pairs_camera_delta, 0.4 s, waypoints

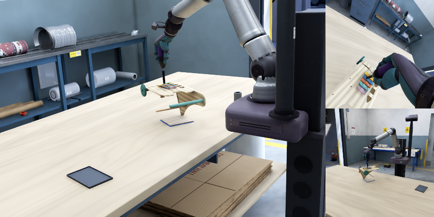R -2 -221 1908, 7 96 27, -57 -19 80, 26, tips 16 25 124, 21 66 126, 5 66 126, -13 59 122, -28 61 109. Base. Camera 622, -6 -96 -28

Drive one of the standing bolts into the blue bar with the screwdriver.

position x=-2 y=+1 z=+0 rotation rx=+0.0 ry=+0.1 rz=+0.0 grip=-15 thumb thumb_x=+2 thumb_y=+35 thumb_z=-14 index index_x=-2 index_y=-23 index_z=-9 middle middle_x=+0 middle_y=-13 middle_z=-5 ring ring_x=+0 ring_y=+0 ring_z=+0 little little_x=+0 little_y=+0 little_z=+0 | base forward=+0 left=+0 turn_left=+0.0
